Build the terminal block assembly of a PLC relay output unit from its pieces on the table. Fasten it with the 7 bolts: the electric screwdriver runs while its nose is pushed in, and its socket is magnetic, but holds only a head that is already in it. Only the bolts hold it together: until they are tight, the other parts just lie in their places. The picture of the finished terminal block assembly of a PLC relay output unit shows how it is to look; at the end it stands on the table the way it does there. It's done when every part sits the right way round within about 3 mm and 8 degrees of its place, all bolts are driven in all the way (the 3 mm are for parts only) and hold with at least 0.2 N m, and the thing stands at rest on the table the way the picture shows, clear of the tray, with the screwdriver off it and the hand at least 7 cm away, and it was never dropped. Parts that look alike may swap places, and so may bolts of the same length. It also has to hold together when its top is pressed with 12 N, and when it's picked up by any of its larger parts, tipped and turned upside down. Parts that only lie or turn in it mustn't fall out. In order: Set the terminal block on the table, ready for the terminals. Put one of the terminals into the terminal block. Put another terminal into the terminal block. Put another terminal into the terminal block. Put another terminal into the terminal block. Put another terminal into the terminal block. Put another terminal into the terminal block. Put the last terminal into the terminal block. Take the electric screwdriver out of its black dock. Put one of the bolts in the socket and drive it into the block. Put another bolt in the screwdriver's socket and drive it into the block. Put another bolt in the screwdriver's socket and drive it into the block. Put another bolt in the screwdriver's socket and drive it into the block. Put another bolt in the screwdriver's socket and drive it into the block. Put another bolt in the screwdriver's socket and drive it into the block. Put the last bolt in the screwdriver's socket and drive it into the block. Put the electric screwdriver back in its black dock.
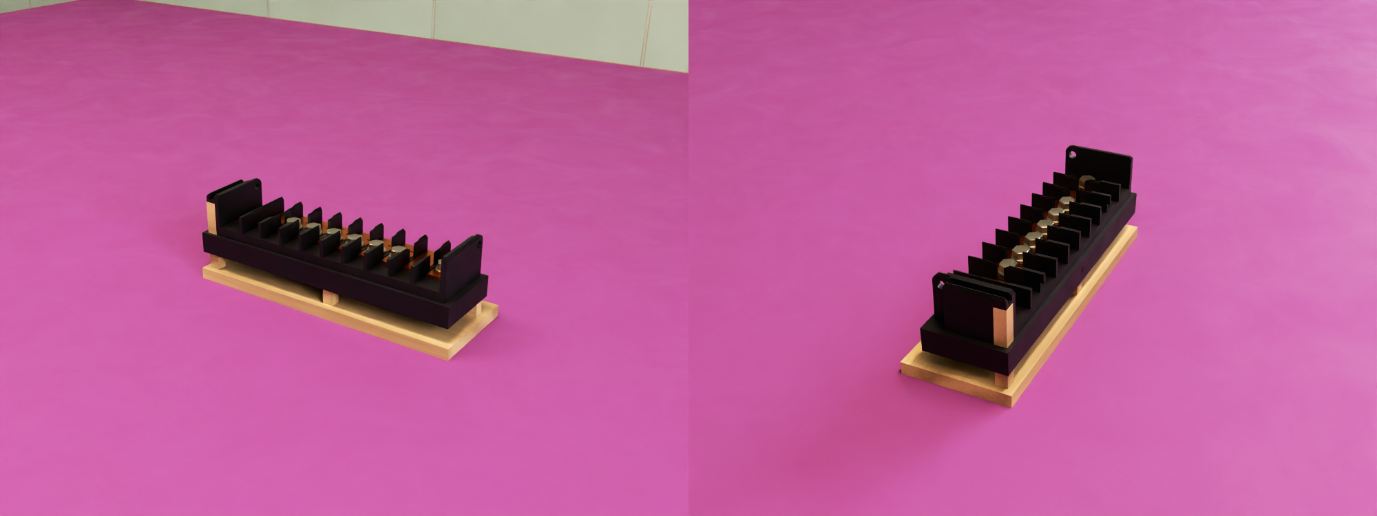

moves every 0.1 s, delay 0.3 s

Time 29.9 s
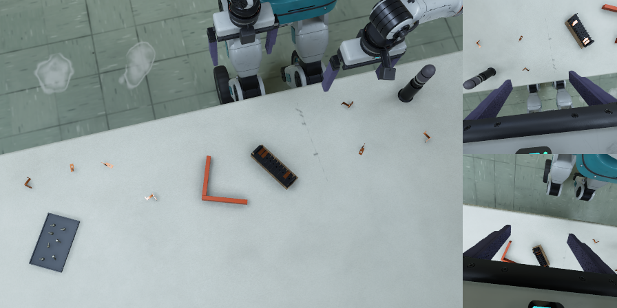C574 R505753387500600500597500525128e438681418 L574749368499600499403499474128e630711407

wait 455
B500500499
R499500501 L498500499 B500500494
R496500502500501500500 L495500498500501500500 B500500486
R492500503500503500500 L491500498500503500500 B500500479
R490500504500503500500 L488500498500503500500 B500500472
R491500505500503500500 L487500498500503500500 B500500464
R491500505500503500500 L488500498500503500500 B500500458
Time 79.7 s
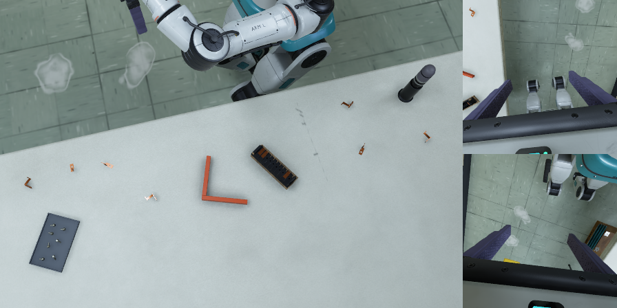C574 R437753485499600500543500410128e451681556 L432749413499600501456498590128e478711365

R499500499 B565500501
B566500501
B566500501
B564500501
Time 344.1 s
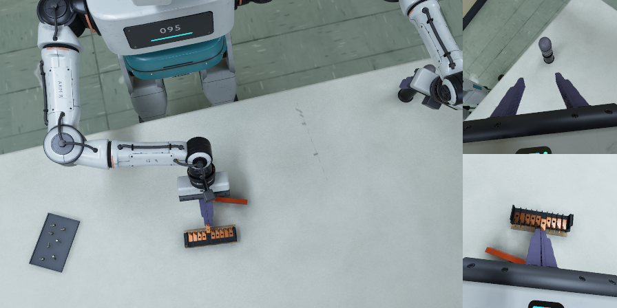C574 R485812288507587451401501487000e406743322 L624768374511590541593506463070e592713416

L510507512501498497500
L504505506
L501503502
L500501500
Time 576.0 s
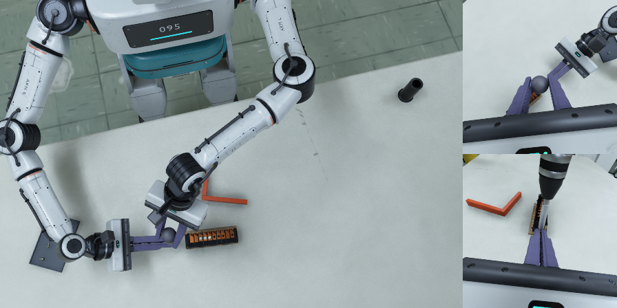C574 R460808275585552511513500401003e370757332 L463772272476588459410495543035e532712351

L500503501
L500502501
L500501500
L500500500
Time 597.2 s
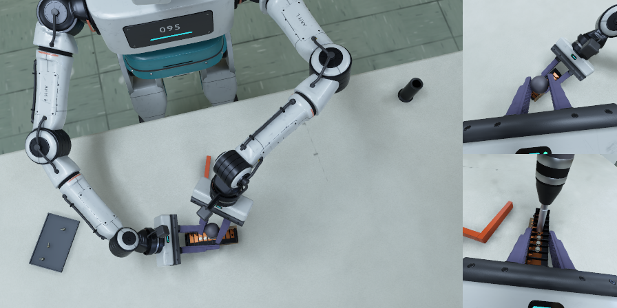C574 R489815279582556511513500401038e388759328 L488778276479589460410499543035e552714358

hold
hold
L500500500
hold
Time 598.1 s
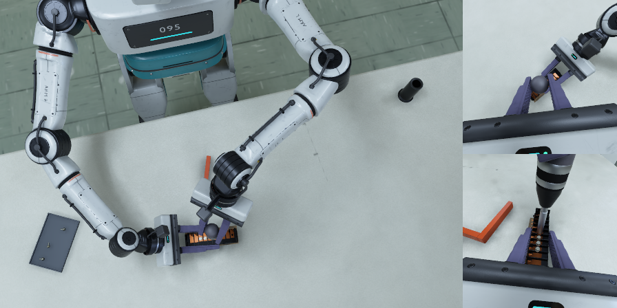C574 R489815279582556511513500401038e388759328 L488779276479589460410499543035e552715357

hold
L501500500
hold
hold
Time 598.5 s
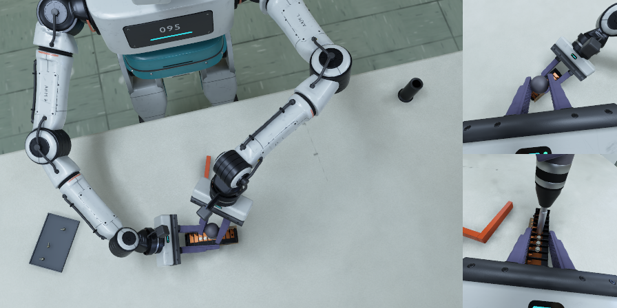C574 R489815279582556511513500401038e388759328 L488779276480589459410499543035e551715357

L500500501
hold
hold
hold
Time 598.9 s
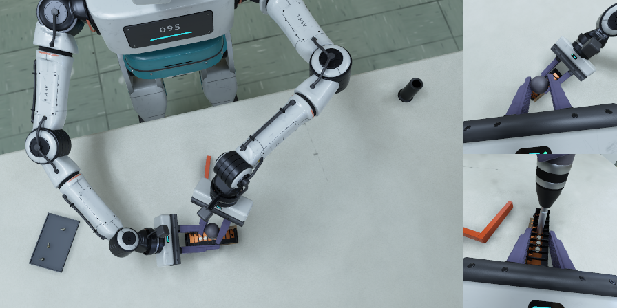C574 R489815279582556511513500401038e388759328 L488779276479589459410499543035e552715358

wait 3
L500501500
hold
L499502500
L499503500
L500504500
L500505500
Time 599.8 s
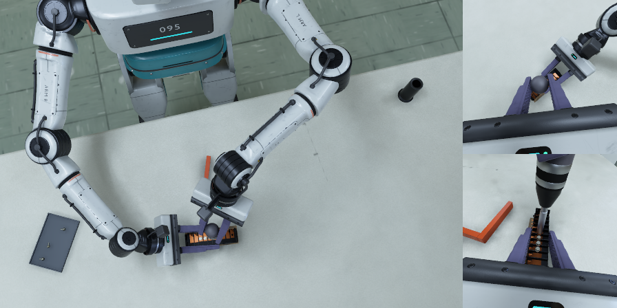C574 R489815279582556511513500401038e388759328 L488779276479589459410499543035e552715357

L500505500
L500505500
L500506500
hold
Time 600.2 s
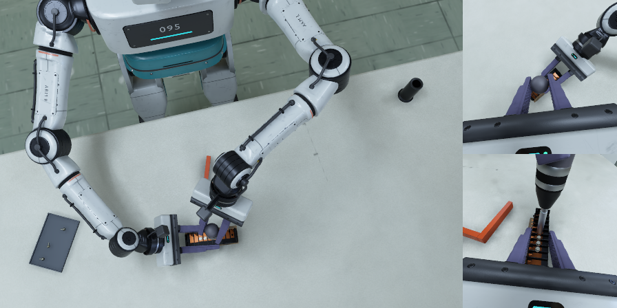C574 R489815279582556511513500401038e388759328 L488779276480589459410499543035e552715357

hold
L500505500
hold
L500505500
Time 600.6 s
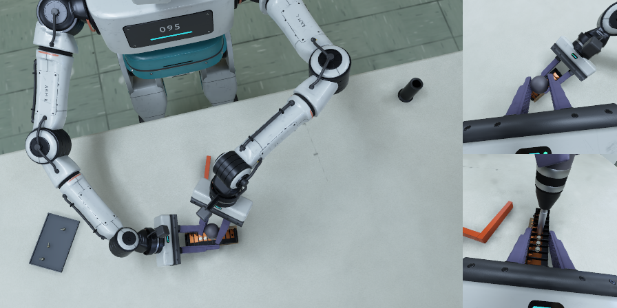C574 R489815279582556511513500401038e388759328 L488780276480589459410499543035e552715357

hold
L501505500
hold
hold
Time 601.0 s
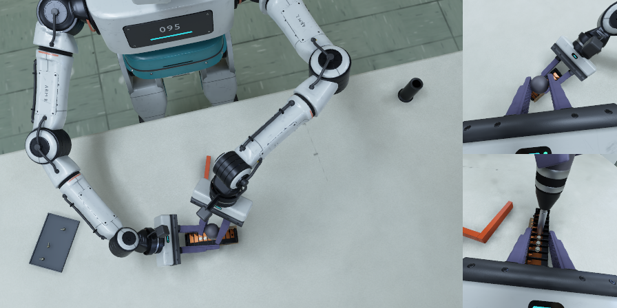C574 R489815279582556511513500401038e388759328 L488780276480589459410499543035e552715357

L500505500
hold
hold
hold
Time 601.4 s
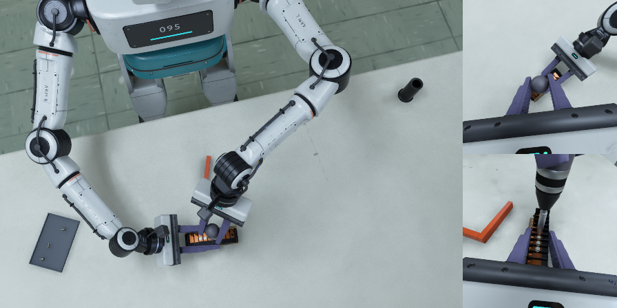C574 R489815279582556511513500401038e388759328 L488780276479589459410499543035e552716357

hold
hold
hold
hold
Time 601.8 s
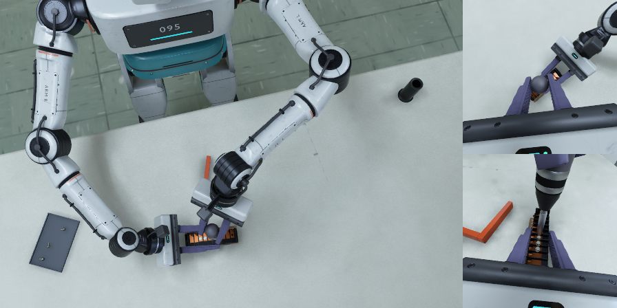C574 R489815279582556511513500401038e388759328 L488780276479589459410499543035e552716357

hold
hold
hold
hold
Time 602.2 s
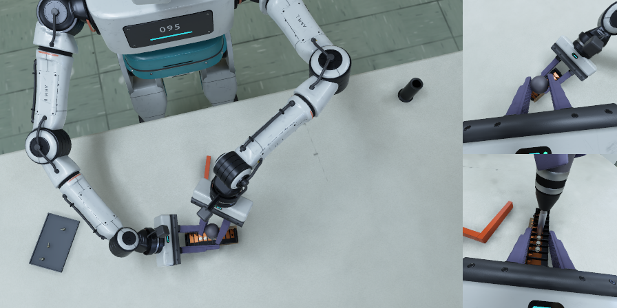C574 R489815279582556511513500401038e388759328 L488780276479589459410499543035e552716357

hold
hold
hold
hold
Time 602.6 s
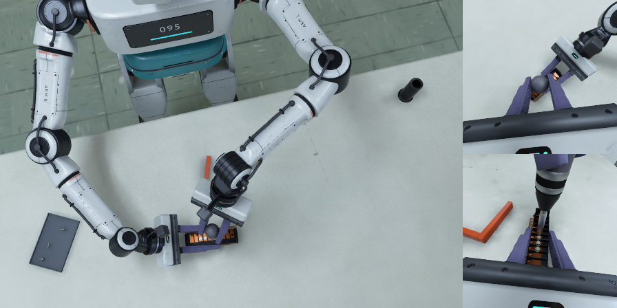C574 R489815279582556510513500401038e388759328 L488780276479589459410499543035e552716357

L500503500
R500501500
R499502500 L500501500
L500499500
L500497500
L500494500
L499489500
R499503500 L499485500
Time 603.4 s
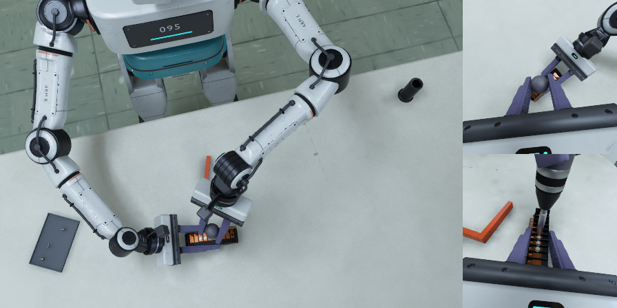C574 R489815279582556510513500401038e388759328 L488780276479589459410499543035e552715357

R499502500 L499487500
L500492500
R499501500 L500494500
L500496500
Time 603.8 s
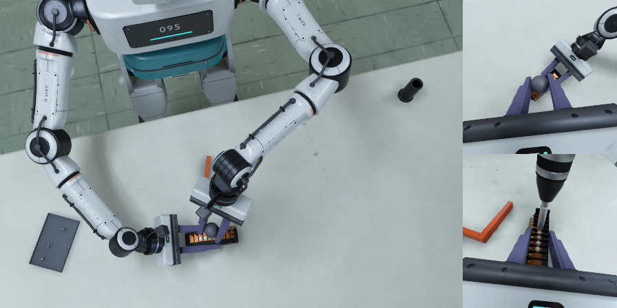C574 R489815279582556511513500401038e388760328 L488775276479589460410499543035e551714358

R499500500
hold
hold
hold
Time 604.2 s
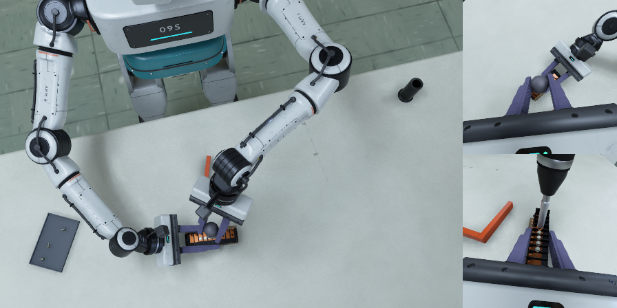C574 R489815279582556511513500401038e388760328 L488774276479589460410499543035e551713358

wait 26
R500500500500500500516
hold
hold
hold
hold
hold
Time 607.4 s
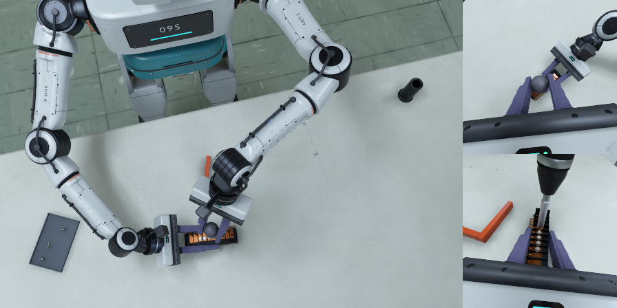C574 R489815279582556511513500401051e388760328 L488774276479589460410499543035e551713358

R499498500
R497496500
R493491499
R488485499
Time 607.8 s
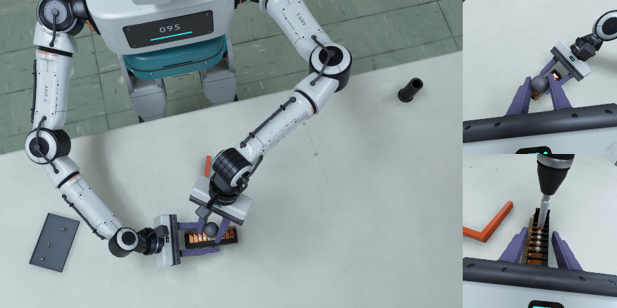C574 R489815279582556511513500401054e388759328 L488774276479589460410499543035e551713358

R483480500500500500460 L500498500
R479478500500500501460e480484500 L499495500
R475478500500499503460 L496492500
R468480500500498506500 L491491499
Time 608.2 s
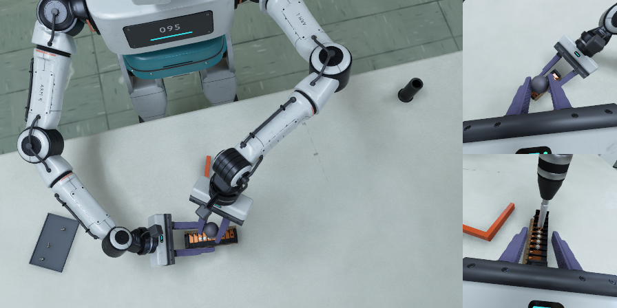C574 R483808278582556510512500401054e382757328 L488774276479589460410499543035e551713358

R461485502500498509500 L486491498
R457487503500498512474 L481491497
R455489504500497514500 L478493497
R454491504500497515500 L477495497
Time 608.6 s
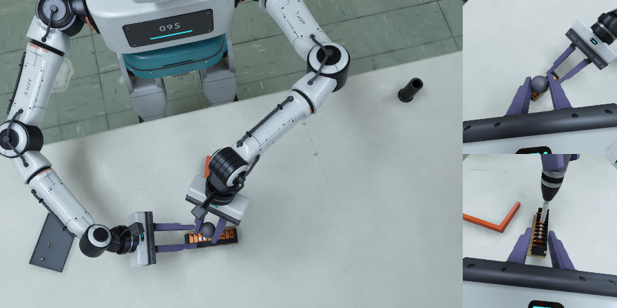C574 R470800278577563511514500401016e372748329 L484771275479589460410499543035e548711356

R453493504500499515500e482477504 L477495497
R451495503500499515500 L477495497e479496495
R450497503500500516500 L477495497
R449500504499501517500 L478494497
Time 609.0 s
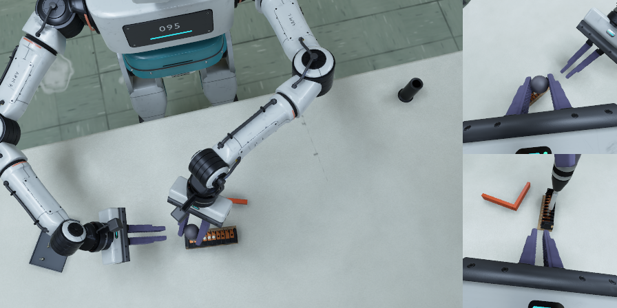C574 R447796280558580512516504401012e363738331 L473768274479589460410499543035e539711353

R449503505499501517500 L481497498
R449505504499501517500 L485497498
R449508503499502517500 L490497499
R449509503499503517500 L495498501
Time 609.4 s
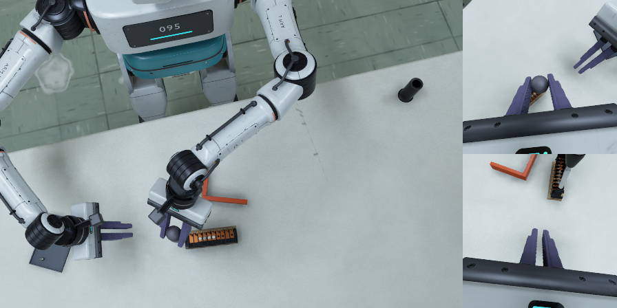C574 R427796282540591510514505401012e355731335 L465767272480589460410499543035e530709351

R449509503499504517500e489492509 L498498501
R449511504498504517500
R450513504497504517500
R451515504497505516500
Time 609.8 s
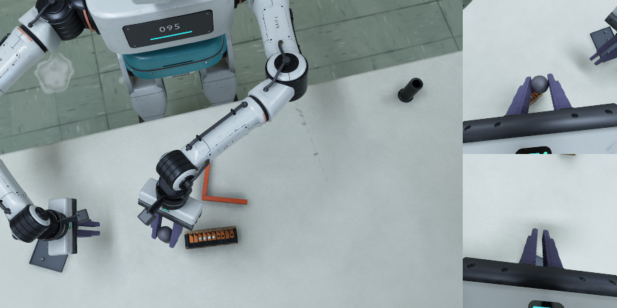C574 R404799283516598507507506400012e350728339 L462766272479589460410499543035e528709351

R456516503498505515500
R465516503498504513500
R476515502498502509500 L501499500
R487512502499501505500
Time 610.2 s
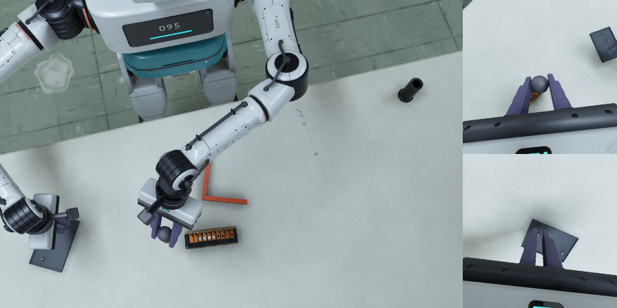C574 R383806284492600503499503400012e345728343 L462766272479589460410499543035e528709351

R495508501 L500499500
R499504500
hold
hold
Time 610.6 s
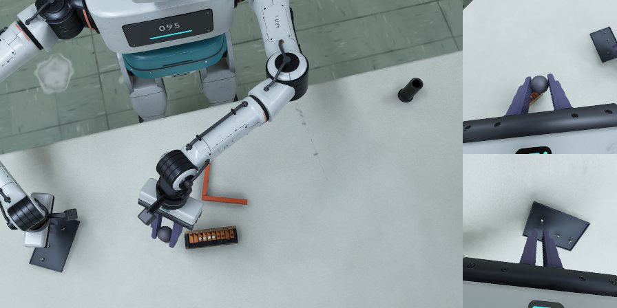C574 R376811285483599501497501400012e344730344 L462766272479589460410499543035e528709351

R501500500
hold
R500500500
hold
hold
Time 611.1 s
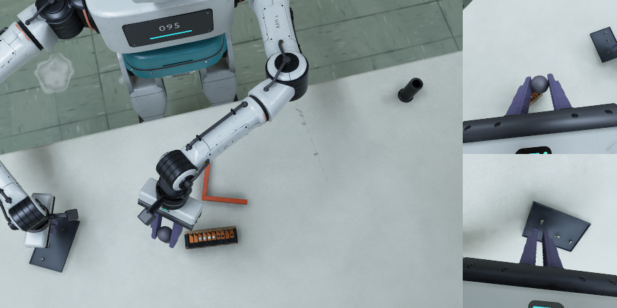C574 R376812285483599501497501400012e344730344 L462766272479589460410499543035e528709351

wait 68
R500501500
R501502500
R502505500500501501500
R502507500
R502508500e502499498
R502508500
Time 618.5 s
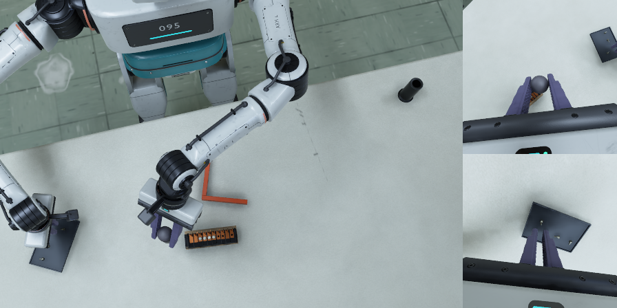C574 R377813285482598501496501400012e345730343 L462766272479589460410499543035e528709351

R502507499
R500506500
R500504500
R500504500
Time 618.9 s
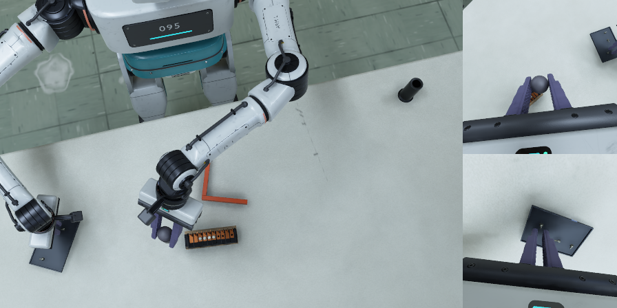C574 R377817285482598502496501400012e346731342 L462766272479589460410499543035e528709351

R501503500
R501503500
hold
hold
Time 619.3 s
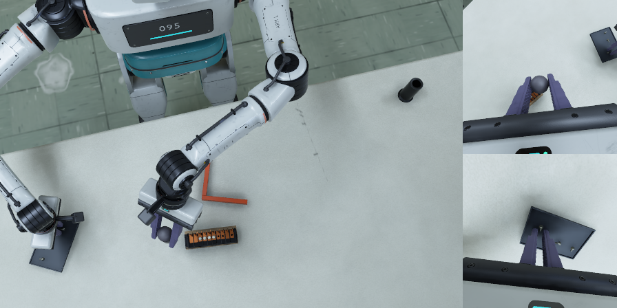C574 R378818285482598502496501400012e346731342 L462766272479589460410499543035e528709351

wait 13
R500501500500500500488
hold
hold
hold
hold
hold
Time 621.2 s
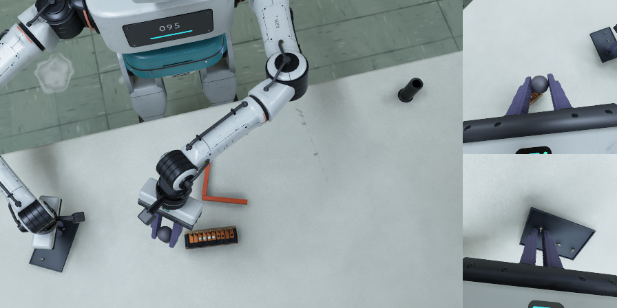C574 R378819285482598501496501400003e347732342 L462766272479589460410499543035e528709351

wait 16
R500498500
R500495500
R504489500500500498500
R510485500501499495500
R520487499504498491500
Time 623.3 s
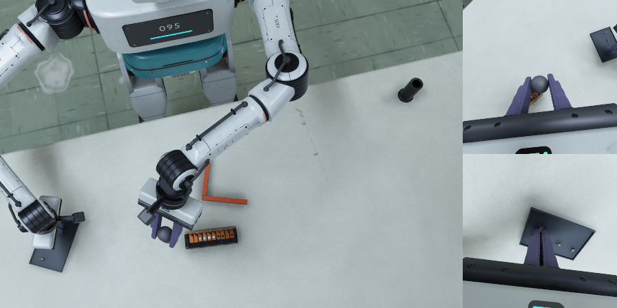C574 R378818285482598502496501400003e346731342 L462766272479589460410499543035e528709351

R531491498506497486500
R540495497506497482500
R545497497506497479500
R547497497505496478500e510507492
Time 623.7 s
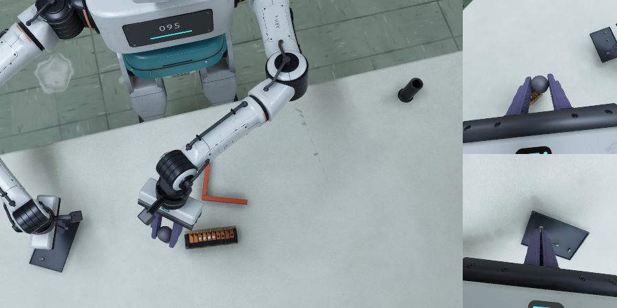C574 R384813285493600505498505400003e347731341 L462766272479589460410499543035e528709351

R549496496504497477500
R550496496503498476500
R550497495502498476500
R549497494501498476500
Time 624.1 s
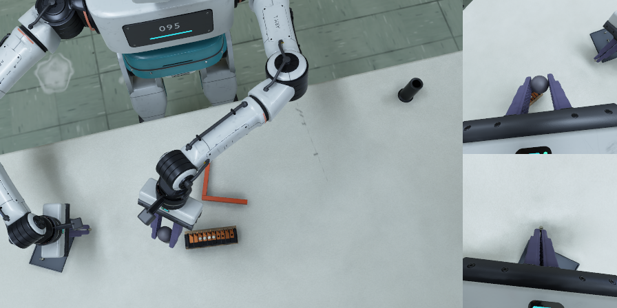C574 R404811283523596515507513401003e352734337 L462766272479589460410499543035e528709351

R548496493500499476500e511518495
R547496491499501476500 Le500499501
R546495490498502476500
R544495490497503478500
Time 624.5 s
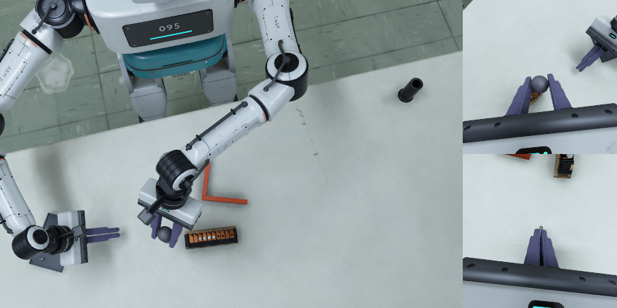C574 R426809281556581519515513402003e358742334 L462766272479589460410499543035e528710351

R541497491497504480500
R537497493498503483500
R532499496498502488500
R524501499499502494500
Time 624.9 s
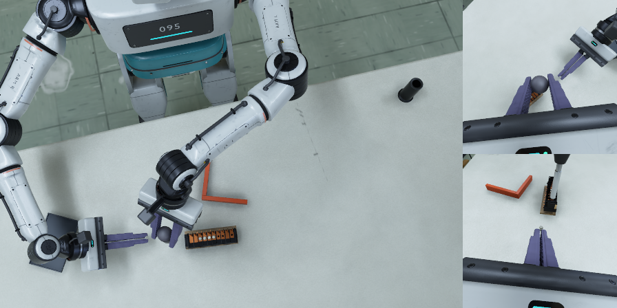C574 R448808276583554514515504401003e365752333 L462766272479589460410499543035e528709351

R516502501
R509501501500500499500
R505500500
R502500500
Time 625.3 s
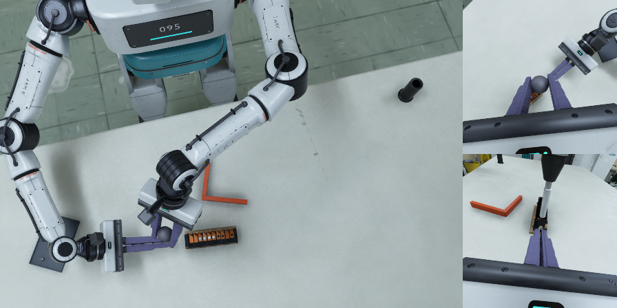C574 R459808275589544511512501401003e370758333 L462766272479589460410499543035e528709351

hold
hold
hold
hold
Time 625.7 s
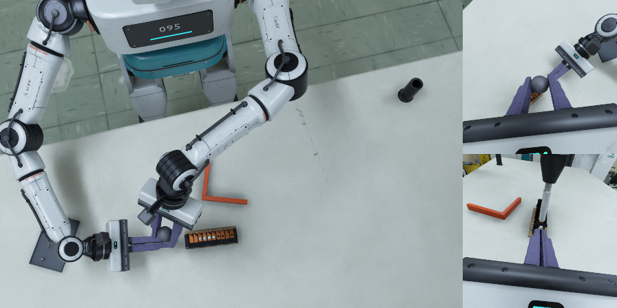C574 R461808275589544512513501401003e371758333 L462766272479589460410499543035e528709351

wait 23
L500501500500500501500
L501502500
L502504500500500501500
L502505500500500502500
L502505500
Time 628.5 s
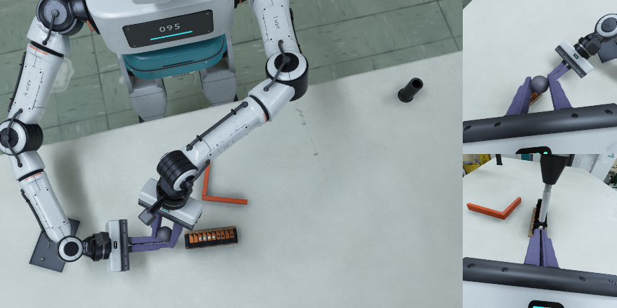C574 R460808275589544512513501401003e371758333 L462767272479589460410498543035e528709351

R500499500 L501504500500500501500
L501502500500500501500
L501501500
hold
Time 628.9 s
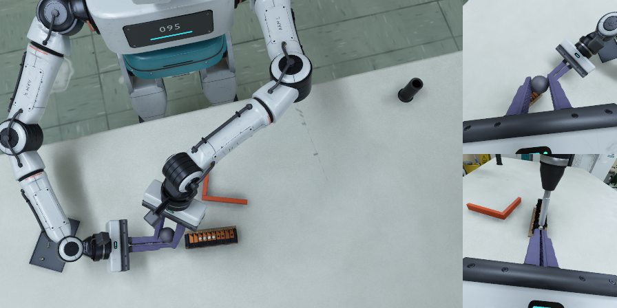C574 R461808275589544512513501401003e371758333 L463769272477588460410496543035e530711351

L500501500
hold
L500500500
L499500501
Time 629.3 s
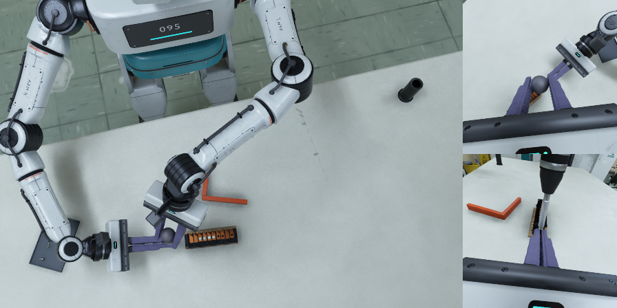C574 R460808275589544512513501401003e371758333 L463770272476588460410495543035e531712351

L499501501
L500501500
L501501500
L501501501
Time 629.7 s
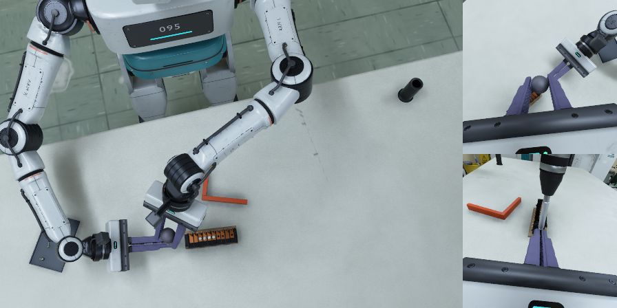C574 R460808275589544512513501401003e371758333 L463771272476588459410496543035e531712351

L500501501
L499502501
L499503500
L500503500
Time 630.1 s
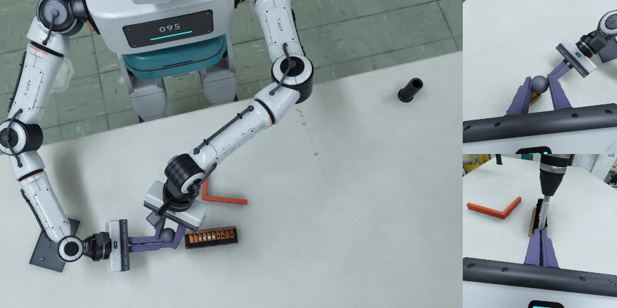C574 R460808275589544512513501401003e371758333 L463771272476588460410495543035e531712351

L501503500
L501503500
L500504501
hold
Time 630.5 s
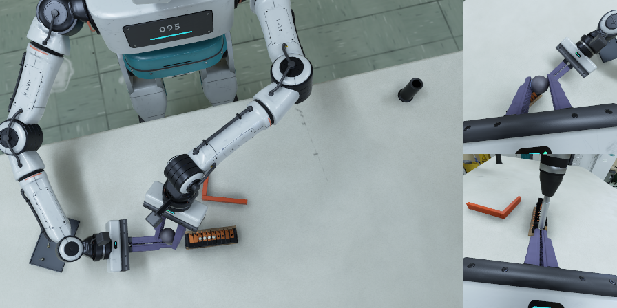C574 R460808275589545512513501401003e371758333 L463772272476588460410495543035e531713351

L499505501
L499505500
hold
L500503500
